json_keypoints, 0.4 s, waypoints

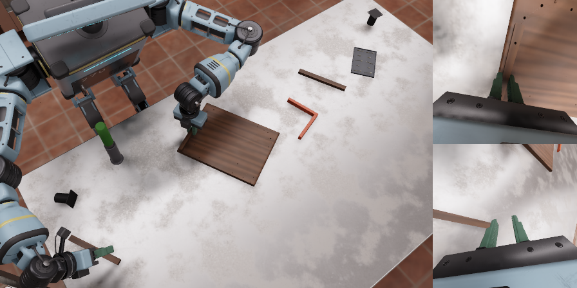R 653 -314 861, -4 68 -73, 47 66 59, 30. L 424 147 792, 1 0 -100, 89 46 1, 12. Base. Camera 1039 -201 1961, -39 29 -88, 59 81 1
{"right": {"points": [657.8, -395.5, 949.1, 641.1, -330.6, 846.5, 664.5, -297.4, 876.0]}, "left": {"points": [422.4, 146.6, 912.1, 438.1, 154.2, 792.2, 409.5, 139.3, 791.9]}, "base": [0.0, 0.0, 0.000]}

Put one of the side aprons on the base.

{"right": {"points": [658.2, -395.5, 948.9, 641.4, -330.6, 846.3, 664.8, -297.3, 875.8]}, "left": {"points": [422.0, 147.0, 910.9, 444.4, 158.4, 791.1, 401.7, 136.2, 790.7]}}
